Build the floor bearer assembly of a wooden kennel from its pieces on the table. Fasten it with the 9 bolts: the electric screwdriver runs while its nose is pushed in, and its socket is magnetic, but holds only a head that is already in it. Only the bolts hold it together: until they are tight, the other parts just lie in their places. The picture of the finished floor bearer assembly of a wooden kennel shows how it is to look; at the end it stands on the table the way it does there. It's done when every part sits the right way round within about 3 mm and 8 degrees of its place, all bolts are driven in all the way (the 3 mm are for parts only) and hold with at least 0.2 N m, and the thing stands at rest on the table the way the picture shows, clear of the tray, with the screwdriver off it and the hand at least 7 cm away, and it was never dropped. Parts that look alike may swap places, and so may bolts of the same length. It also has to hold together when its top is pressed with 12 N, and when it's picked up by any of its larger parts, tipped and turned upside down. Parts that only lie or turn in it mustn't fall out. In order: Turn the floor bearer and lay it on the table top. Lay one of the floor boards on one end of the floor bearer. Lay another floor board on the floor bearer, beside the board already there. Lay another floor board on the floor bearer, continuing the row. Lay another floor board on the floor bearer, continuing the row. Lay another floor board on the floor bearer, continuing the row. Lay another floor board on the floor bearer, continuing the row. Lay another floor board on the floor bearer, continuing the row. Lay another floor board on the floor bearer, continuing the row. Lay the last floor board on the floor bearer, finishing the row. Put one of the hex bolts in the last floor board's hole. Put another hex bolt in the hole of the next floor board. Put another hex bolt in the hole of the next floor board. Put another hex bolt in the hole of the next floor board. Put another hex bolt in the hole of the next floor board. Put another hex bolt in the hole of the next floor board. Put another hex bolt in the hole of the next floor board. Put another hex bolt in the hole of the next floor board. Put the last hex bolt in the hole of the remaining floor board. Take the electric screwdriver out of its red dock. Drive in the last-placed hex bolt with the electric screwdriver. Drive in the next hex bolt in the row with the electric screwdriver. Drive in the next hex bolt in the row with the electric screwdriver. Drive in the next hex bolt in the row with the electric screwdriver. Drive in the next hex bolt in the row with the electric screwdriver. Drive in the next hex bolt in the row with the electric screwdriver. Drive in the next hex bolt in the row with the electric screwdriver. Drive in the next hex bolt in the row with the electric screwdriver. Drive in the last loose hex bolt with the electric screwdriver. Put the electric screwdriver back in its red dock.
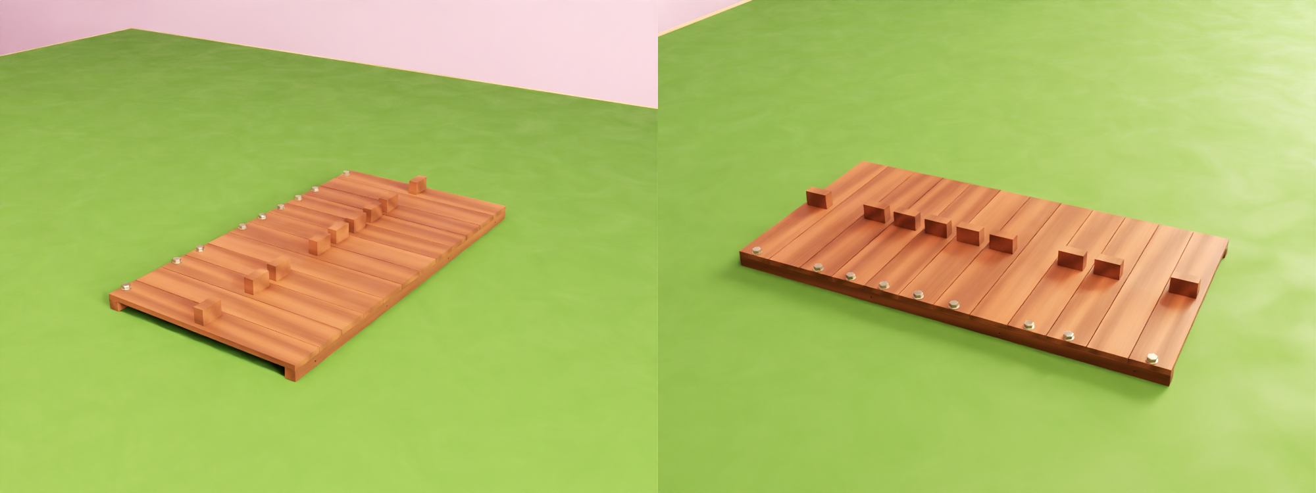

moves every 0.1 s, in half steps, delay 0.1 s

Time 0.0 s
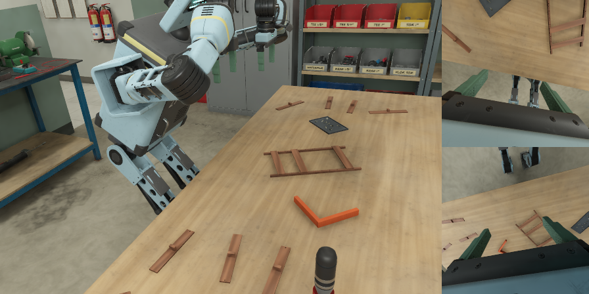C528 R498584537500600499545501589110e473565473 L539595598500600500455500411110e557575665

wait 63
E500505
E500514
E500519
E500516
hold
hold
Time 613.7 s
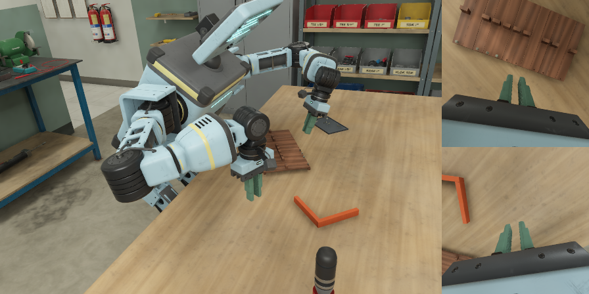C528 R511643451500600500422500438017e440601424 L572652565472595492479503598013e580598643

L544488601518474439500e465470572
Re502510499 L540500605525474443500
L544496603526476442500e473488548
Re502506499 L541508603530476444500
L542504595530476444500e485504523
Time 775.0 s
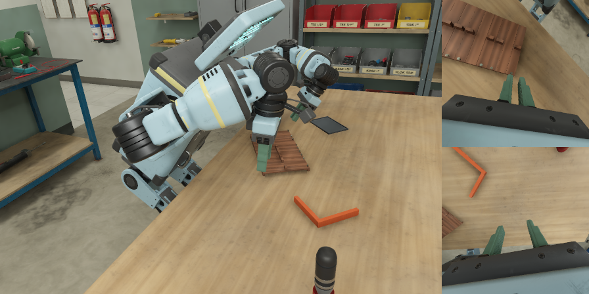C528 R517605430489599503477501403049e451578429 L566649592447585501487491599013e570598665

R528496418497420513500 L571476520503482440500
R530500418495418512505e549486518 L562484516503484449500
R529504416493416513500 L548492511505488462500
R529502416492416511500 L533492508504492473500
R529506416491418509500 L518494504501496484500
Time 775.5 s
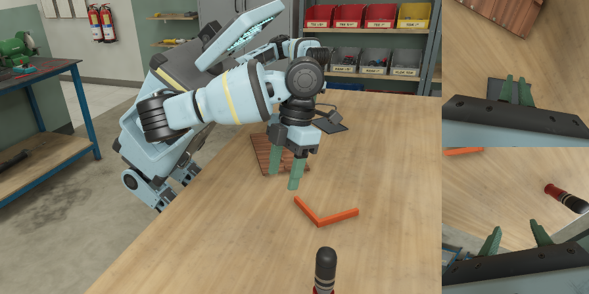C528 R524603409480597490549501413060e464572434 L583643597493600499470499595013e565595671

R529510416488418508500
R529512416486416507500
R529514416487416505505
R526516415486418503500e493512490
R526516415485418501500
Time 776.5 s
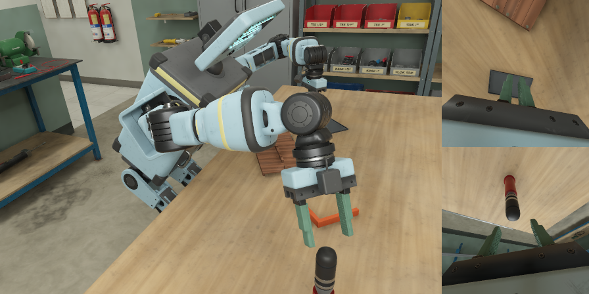C528 R537607370512591459596501528062e468579432 L585643598500600500468500595013e564594672

hold
hold
hold
hold
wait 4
R500506500
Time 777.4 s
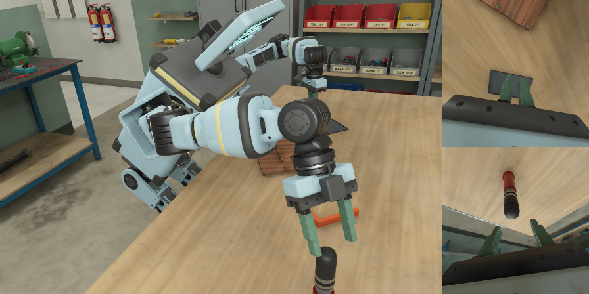C528 R538608367517590460592501539062e468580432 L585643598500600500468500595013e564594672

R500520500
R499536498
R499546498
R500548500
R500552500
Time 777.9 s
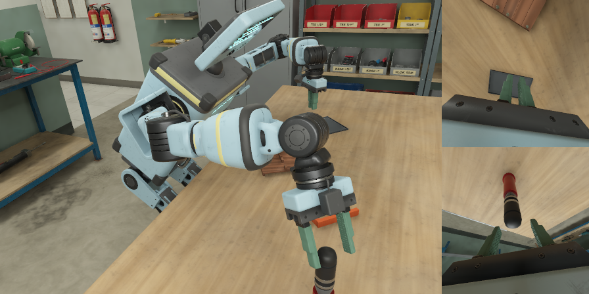C528 R538616366516590460592501539062e466583430 L585643598500600500468500595013e564594672

R498552501
R500552500
R500546500
R500534500
R500520500
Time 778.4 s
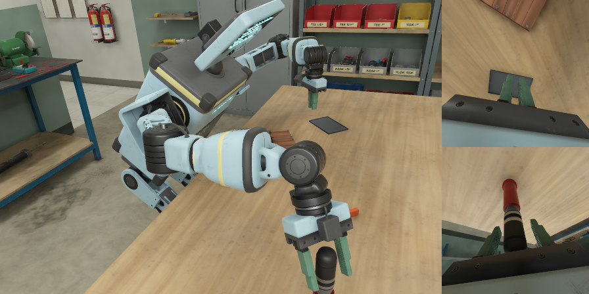C528 R538629366516590460592501539062e463588428 L585643598500600500468500595013e564594672

hold
hold
R500500500500500500460
R500500500500500500460
R500500500500500500460
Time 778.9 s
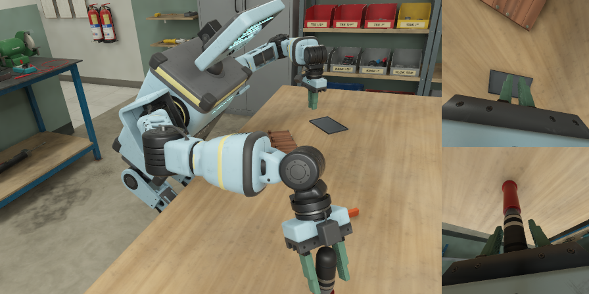C528 R538631366517590460592501539047e462589427 L585643598500600500468500595013e564594672

R498500501500500500461
R501500502
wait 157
R501496502
R501482502
R502462504e504478507
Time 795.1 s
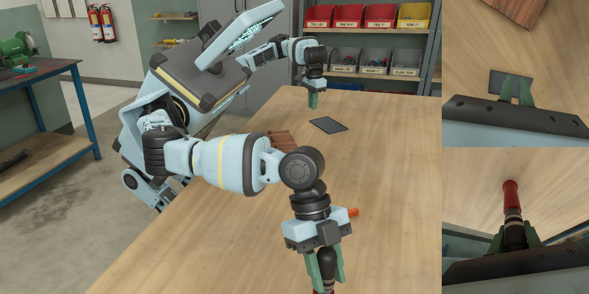C528 R538631366516590459592501539036e462589427 L585643598500600500468500595013e564594672

R501434502
R500418500
R500416500
R500424500
R500440500
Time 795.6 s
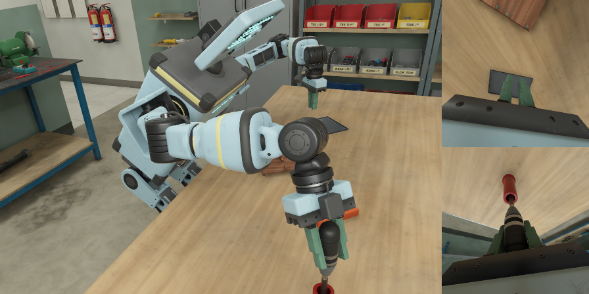C528 R538615367517590460592501539036e466582430 L585643598500600500468500595013e564594672

R500458500
R497462499
R498460501
R499466503
R501478502
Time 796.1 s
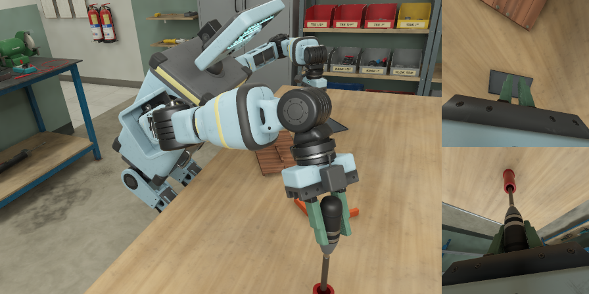C528 R537602366517590460592501539036e470577433 L585643598500600500468500595013e564594672

hold
hold
hold
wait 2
R499494503 L501496502
R499480503499500498500 L501484502e505514497
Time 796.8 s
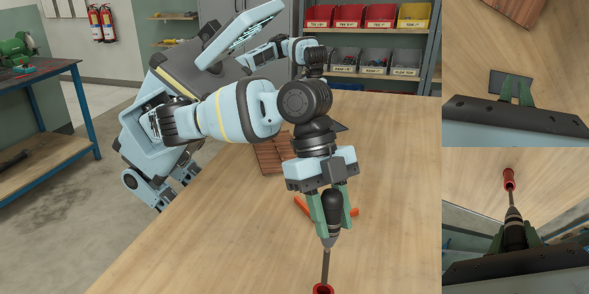C528 R538600366517590460592501539036e472576434 L585643598500600500468500595013e564594672

R498462501e502478504 L501468502
R498448501e507464505 L501456502e506502495
R499442503e512454510 L500444500501500497500
R501440502e514448511 L500444500e506494490
R500440500e515446512 L501442502
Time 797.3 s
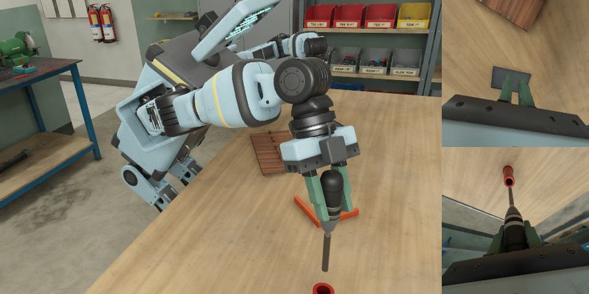C528 R537590367518590459592500539036e473569436 L585633598501600500469500595013e565593671

R502446499e514448511 L501450502e504490489
R502456499e513456507 L500456500
R502474499501500502500e511472504 L500474500501500502500e504512487
L500490500e505530484
R502500499
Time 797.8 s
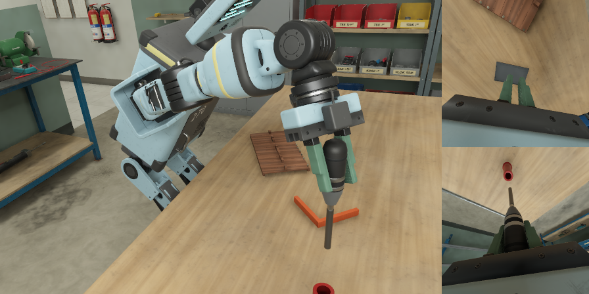C528 R537577367517590459592500539036e477557439 L586620598501600500469500595013e566590668

hold
L500498500500500500500
hold
hold
hold
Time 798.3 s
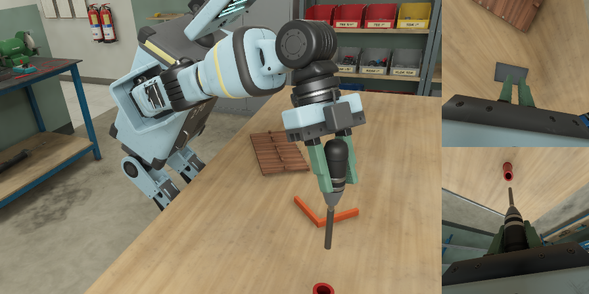C528 R538578366517590459592500539036e477557439 L586621598500600500468500595013e567594667

B499502500
B496507500
B493513500
B490518500
B487523500
B485527500
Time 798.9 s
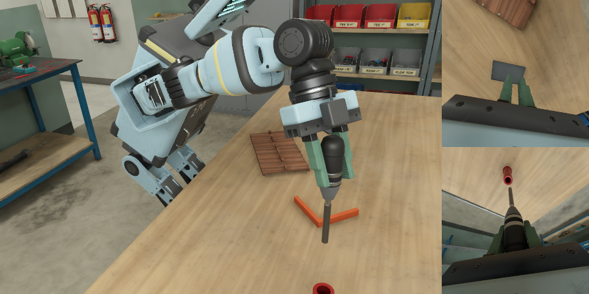C528 R537578370517590460592500539036e477557445 L586621602500600500468500595013e567594672

B483531500
B481533500
B480535500
B480536500
B480537500
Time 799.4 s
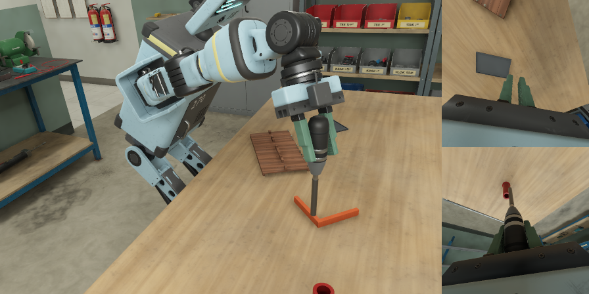C528 R537578389517590459592500539036e476557464 L585621620500600500468500595013e566594692

B480536500
B481534500
B482531500
B484528500
B486524500
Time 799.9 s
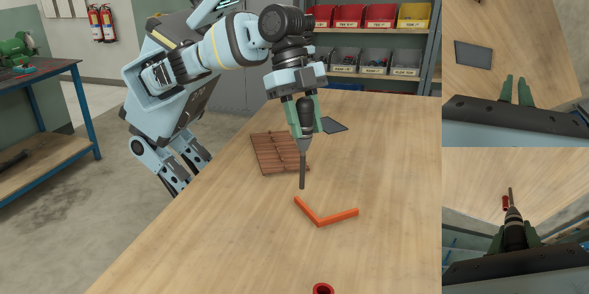C528 R536577413517590459592500539036e475557485 L584621644500600500468500595013e565594713

B489520500
B492514500
B496509499
hold
hold
